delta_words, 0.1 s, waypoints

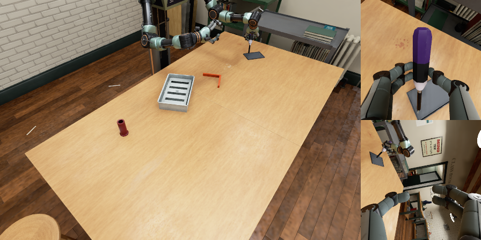R 230 513 1215, 87 -4 49, 3 -99 -13, 40, tips 0 -29 129, 12 28 131, -12 28 131. L 568 767 1651, 20 85 49, 96 -6 -27, 24, tips 0 21 145, 12 -21 146, -12 -21 146. Base. Camera 877, -1 72 69, 100 1 0

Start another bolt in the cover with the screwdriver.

R right 0 open 1t500500501i500500500m500500500 L right 2 down 7 tipaway 0 close 15t500477491i500517494m500518493 B500501500
